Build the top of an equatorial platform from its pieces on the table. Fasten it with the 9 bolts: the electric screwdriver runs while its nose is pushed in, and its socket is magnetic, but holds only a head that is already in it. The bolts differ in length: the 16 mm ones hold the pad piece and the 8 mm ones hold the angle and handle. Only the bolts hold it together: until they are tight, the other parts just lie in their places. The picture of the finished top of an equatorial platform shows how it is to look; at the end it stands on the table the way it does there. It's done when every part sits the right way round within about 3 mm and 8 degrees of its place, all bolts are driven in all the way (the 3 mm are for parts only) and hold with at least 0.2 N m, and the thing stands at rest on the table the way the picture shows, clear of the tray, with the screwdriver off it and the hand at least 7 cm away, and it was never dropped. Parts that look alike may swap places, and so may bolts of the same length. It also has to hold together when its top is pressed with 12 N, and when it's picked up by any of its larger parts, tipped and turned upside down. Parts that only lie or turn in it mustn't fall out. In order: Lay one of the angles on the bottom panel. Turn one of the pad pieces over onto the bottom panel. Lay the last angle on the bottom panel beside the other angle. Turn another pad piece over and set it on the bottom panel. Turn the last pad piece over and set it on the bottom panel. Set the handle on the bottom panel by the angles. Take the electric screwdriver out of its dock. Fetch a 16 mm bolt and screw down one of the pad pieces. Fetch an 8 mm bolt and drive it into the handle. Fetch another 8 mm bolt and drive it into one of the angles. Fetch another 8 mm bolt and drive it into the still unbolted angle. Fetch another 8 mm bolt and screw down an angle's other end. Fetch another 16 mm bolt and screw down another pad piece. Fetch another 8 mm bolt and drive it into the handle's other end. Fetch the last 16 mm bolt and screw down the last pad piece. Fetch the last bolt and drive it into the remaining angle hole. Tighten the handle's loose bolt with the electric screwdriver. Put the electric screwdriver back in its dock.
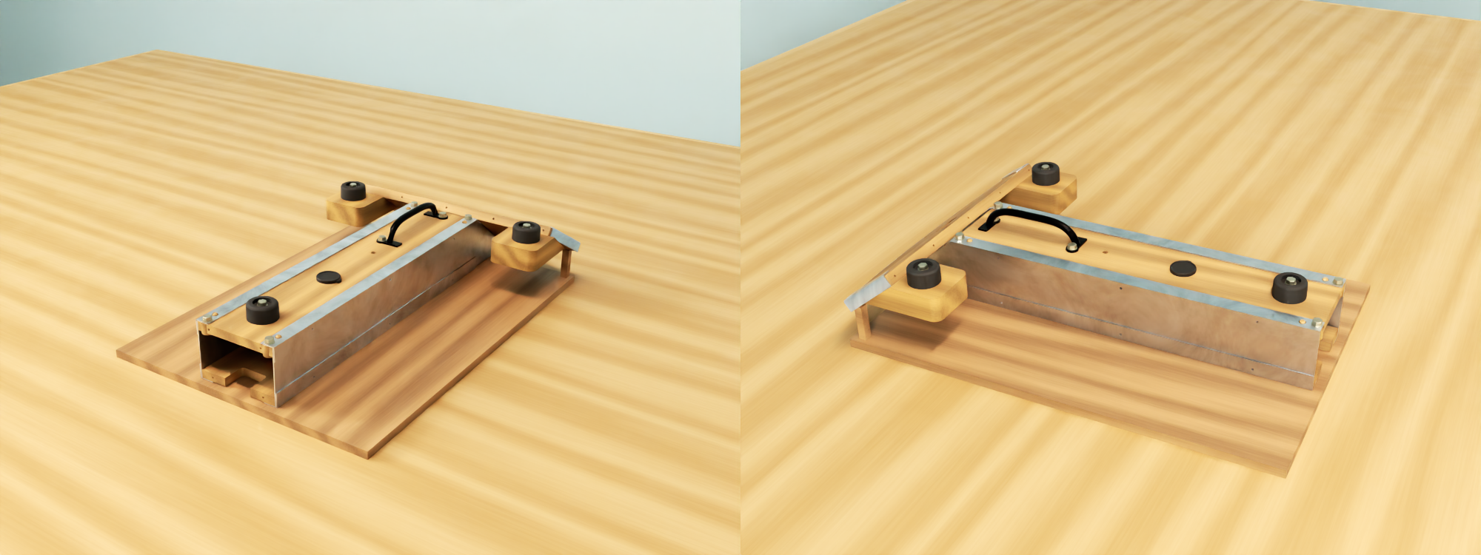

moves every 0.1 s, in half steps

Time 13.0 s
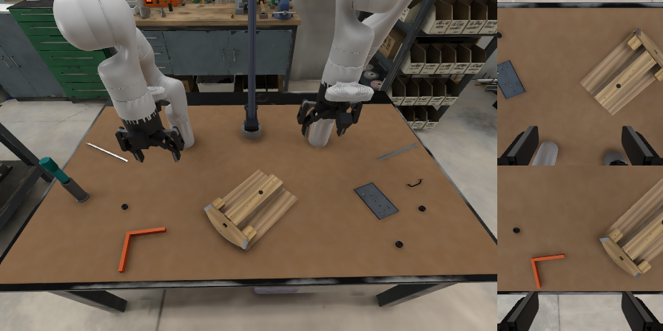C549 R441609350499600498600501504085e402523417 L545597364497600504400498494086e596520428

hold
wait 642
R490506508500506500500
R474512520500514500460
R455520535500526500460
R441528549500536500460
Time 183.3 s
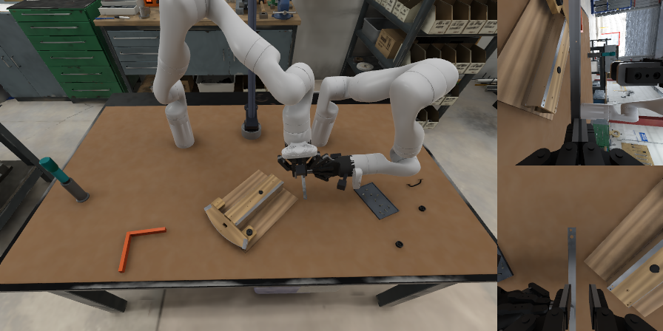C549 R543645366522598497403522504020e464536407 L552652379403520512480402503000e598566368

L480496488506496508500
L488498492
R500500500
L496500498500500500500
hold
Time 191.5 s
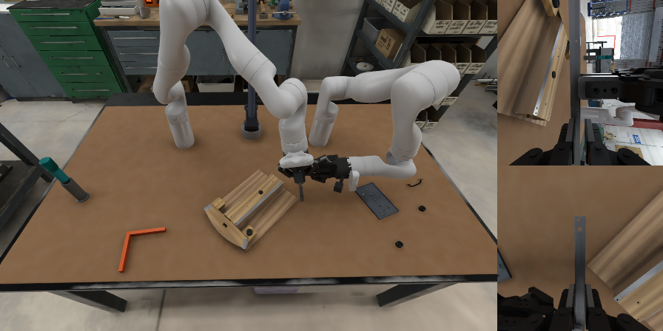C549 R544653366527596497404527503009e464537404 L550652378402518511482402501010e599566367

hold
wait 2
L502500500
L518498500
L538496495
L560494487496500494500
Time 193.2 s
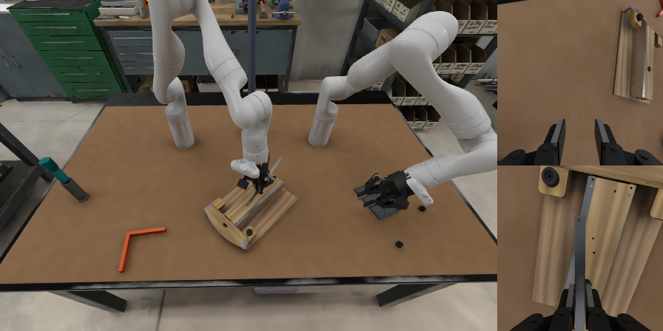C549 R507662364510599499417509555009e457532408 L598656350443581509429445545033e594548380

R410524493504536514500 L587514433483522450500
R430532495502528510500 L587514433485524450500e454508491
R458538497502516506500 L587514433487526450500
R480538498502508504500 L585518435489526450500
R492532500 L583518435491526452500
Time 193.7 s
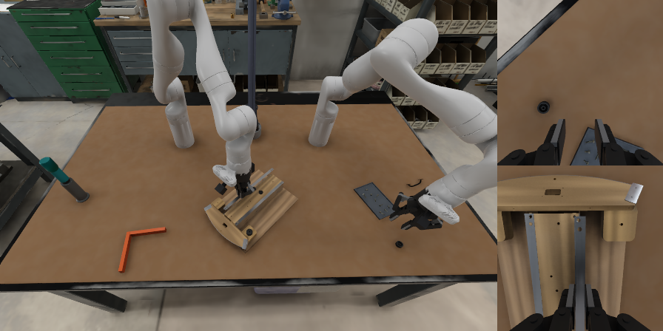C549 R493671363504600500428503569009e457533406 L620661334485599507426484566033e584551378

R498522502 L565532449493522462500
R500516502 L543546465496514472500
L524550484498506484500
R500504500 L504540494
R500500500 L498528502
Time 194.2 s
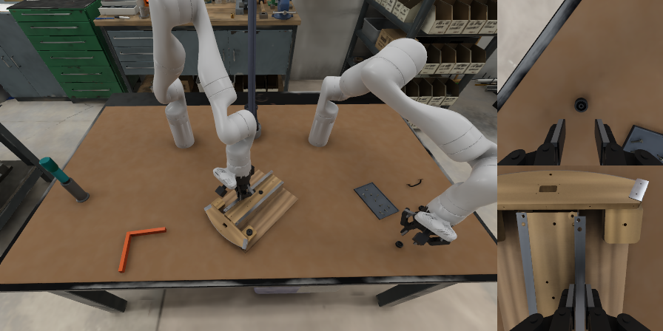C549 R493674363504600500428503569009e458535404 L628671327501600505431497573033e580558372

L498518502
hold
L498504500
hold
hold
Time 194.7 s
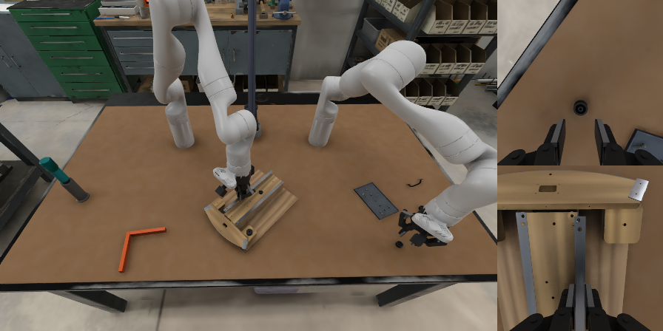C549 R493673363504600500428503569009e458535404 L628673328502600505431498573033e579559372

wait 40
R500500498
R500502494504500504500
R500506490506500506500
R502508490506500506500
R504508492
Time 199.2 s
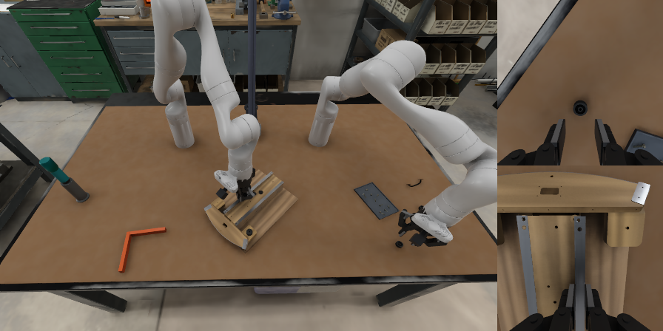C549 R493674362500600503428498569009e460537402 L628673328502600505431498573033e579559372

R504506496502500502500
R502506498
hold
hold
hold
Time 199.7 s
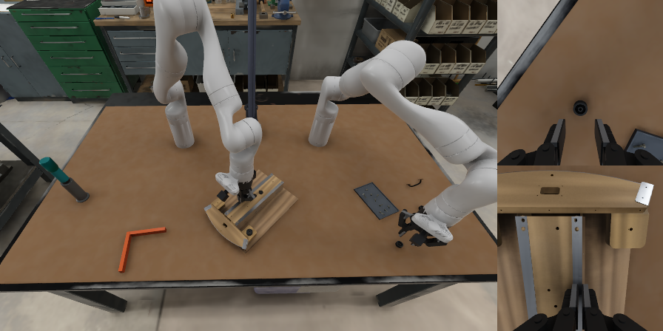C549 R493675362499600504428497569003e461538401 L628673328502600505431498573033e579559372

R502502498
hold
hold
hold
hold
R504502496
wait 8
R504504496
R504504496500500500500
hold
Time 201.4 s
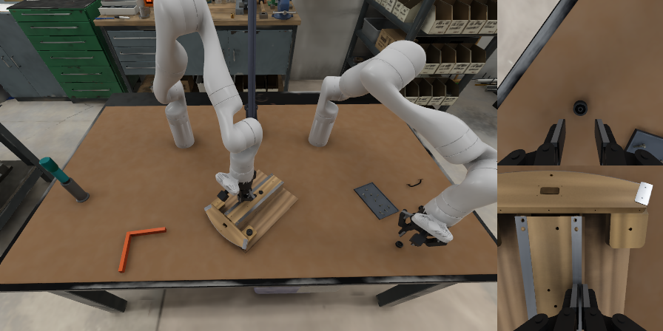C549 R493675362499600505428496569003e461539400 L628673328502600505431498573033e579559372

hold
hold
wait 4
R504504496498500498513
hold
hold
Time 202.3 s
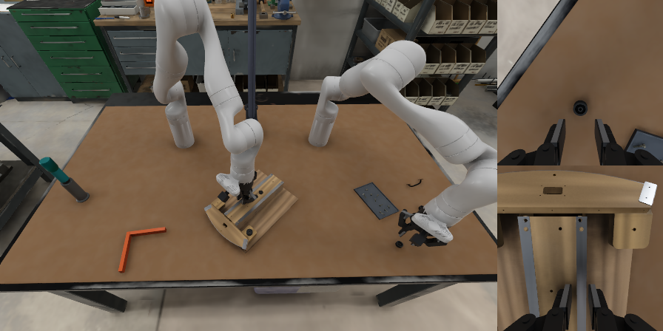C549 R494676361499600505428496569019e462539400 L628673328502600505431498573033e579559372

hold
hold
hold
R500492500
R500478500
R500468498
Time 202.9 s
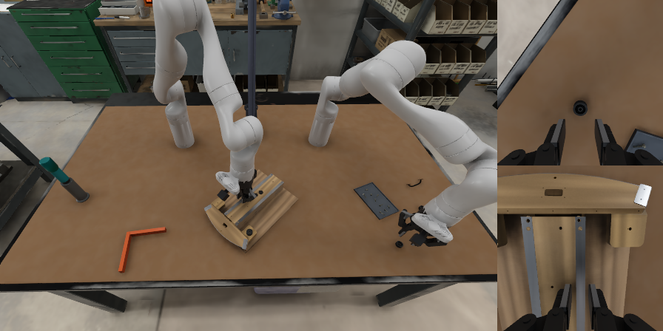C549 R494673361499600504428497569019e461538401 L628673328502600505431498573033e579559372

R500470498
R500480500
hold
hold
R500500500
hold
R500500500
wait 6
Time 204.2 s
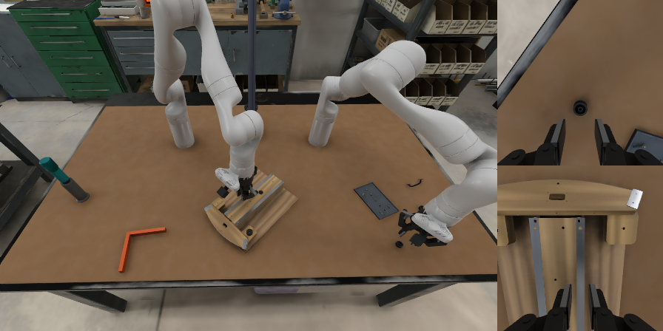C549 R494669361499600504428496569019e459536403 L628673328502600505431498573033e579559372

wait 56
L500502500
L500514500
L500528500
L500532502
L500526500
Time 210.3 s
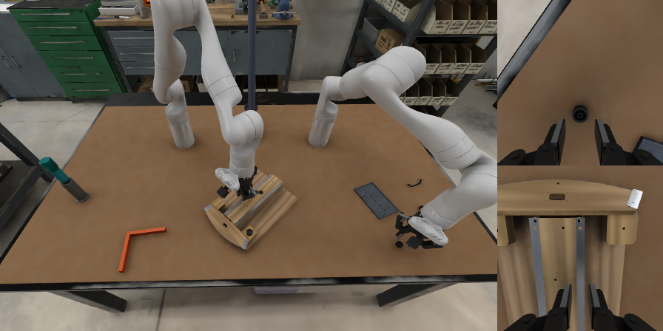C549 R494669361499600504428496569019e459536403 L628678328502600505431498573033e580561370

L498522500
L500520500
L500516498500500498500
L500516500e492514492
L498514500
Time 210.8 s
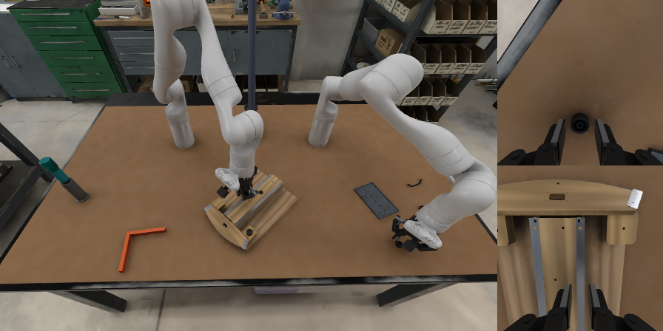C549 R494669361499600504428496569019e459536403 L627683328502600505431498573033e579564368

L502510502
L500506500
hold
hold
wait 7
L500500500500500500485
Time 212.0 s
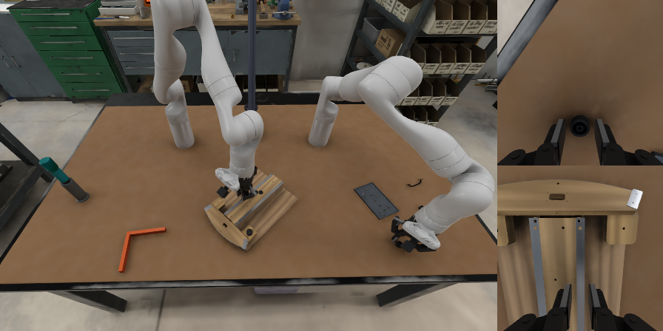C549 R494669361499600504428496569019e459536403 L627684328502600505431498573033e579565368

hold
hold
hold
hold
L500500500500500500496
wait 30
R500498500
R500484500 L500486500
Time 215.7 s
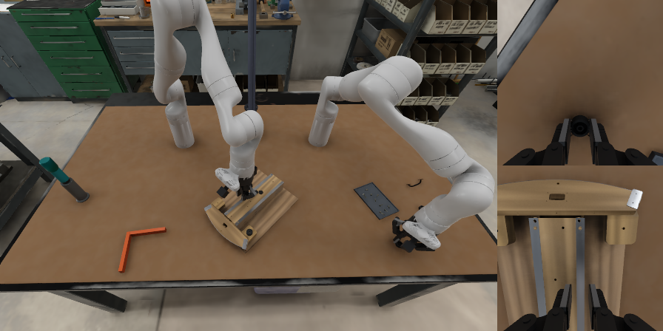C549 R494669361499600505428496569019e459536403 L627684328502600505431498573021e579565368

R502464496502500498512 L498466502
R512446484506500486500 L492444500498498504500
R520440472514498472500 L480438502498496510500
R527442462519498460500 L462436503492490520500
R531450455521498452500 L440440505489484532500
